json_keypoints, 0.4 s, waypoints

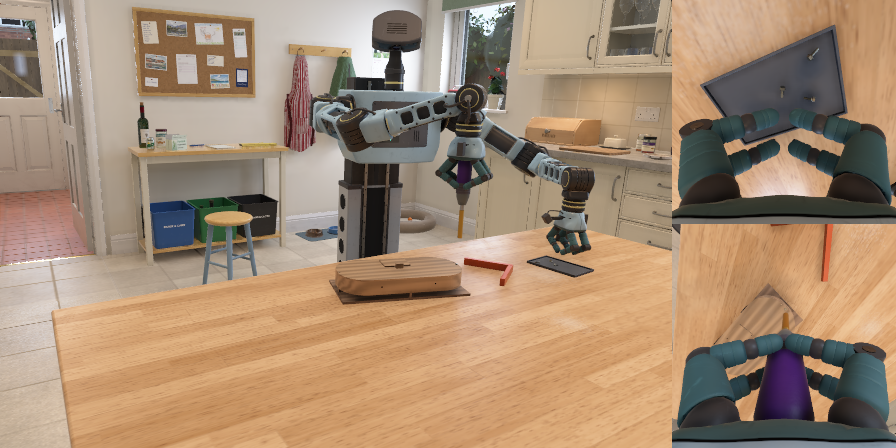R 561 -35 998, -1 -1 -100, 76 65 -1, 1, tips 19 -9 106, 19 9 106, -19 14 108, -19 -13 108. L 515 345 789, -1 -2 -100, -100 8 1, 8, tips 19 12 109, 19 -12 109, -19 -12 109, -19 12 109. Base. Camera 1640 -727 1228, -92 31 -25, 32 95 2
{"right": {"points": [561.9, -34.6, 1117.8, 552.6, -42.1, 997.9, 568.8, -28.3, 997.6], "thumb": [18.6, -8.6, 105.8], "index": [18.6, 8.9, 105.8], "middle": [-18.6, 13.8, 108.1], "ring": [-18.6, -12.8, 108.1]}, "left": {"points": [516.5, 347.5, 908.9, 501.4, 346.2, 789.1, 529.0, 343.9, 788.8], "thumb": [18.6, 11.9, 108.8], "index": [18.6, -11.9, 108.7], "middle": [-18.6, -11.7, 109.0], "ring": [-18.6, 12.0, 108.9]}, "base": [0.0, 0.0, 0.000]}

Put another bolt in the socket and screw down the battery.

{"right": {"points": [560.9, -34.9, 1119.1, 552.1, -42.1, 999.2, 567.4, -29.1, 999.0], "thumb": [18.6, -1.3, 99.9], "index": [18.6, -1.4, 96.1], "middle": [-18.6, -2.3, 94.7], "ring": [-18.6, 3.0, 94.9]}, "left": {"points": [517.7, 339.8, 868.0, 503.8, 339.1, 748.0, 531.3, 335.3, 748.1], "thumb": [18.6, 12.0, 108.8], "index": [18.6, -12.1, 108.8], "middle": [-18.6, -11.9, 109.2], "ring": [-18.6, 12.2, 109.0]}}
